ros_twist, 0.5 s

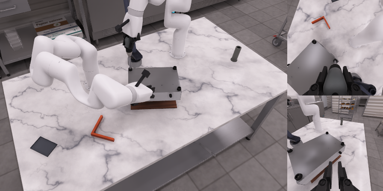R 501 -179 284, -30 81 -50, 94 34 1, 13. L 210 -136 354, 9 -33 -94, -97 -26 0, 36. Camera 1110 -552 1049, -58 33 -75, 49 87 0

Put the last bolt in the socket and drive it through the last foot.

right_twist: {linear: {x: 0.000, y: 0.000, z: 0.000}, angular: {x: 0.00, y: 0.00, z: 0.00}}
right_gripper: {position: 0.013}
left_twist: {linear: {x: 0.003, y: -0.001, z: 0.000}, angular: {x: 0.00, y: 0.00, z: 0.00}}
left_gripper: {position: 0.000}
